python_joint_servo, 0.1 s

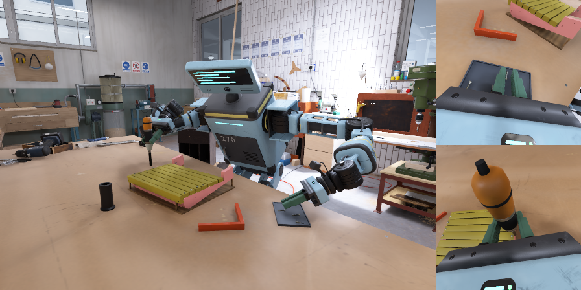R joints 107 33 -56 122 -145 95 59, 601 -125 947, 81 10 -57, 12 -99 0, 35. L joints 110 88 -92 90 -25 52 -91, 512 450 792, 46 -74 -50, -85 -53 -1, 13. Torso joints 266. Base. Camera 1240 719 1153, -78 -59 -22, -60 80 0
right.servo_j([1.861, 0.575, -0.974, 2.121, -2.533, 1.666, 1.038])
right.gripper.move(0.035)
left.servo_j([1.914, 1.544, -1.605, 1.579, -0.431, 0.909, -1.583])
left.gripper.move(0.013)
torso.move(0.266)
base.move(0.000, 0.000, 0.000)

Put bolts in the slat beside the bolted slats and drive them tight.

right.servo_j([1.863, 0.561, -0.980, 2.120, -2.542, 1.675, 1.046])
right.gripper.move(0.000)
left.servo_j([1.914, 1.545, -1.605, 1.578, -0.430, 0.910, -1.584])
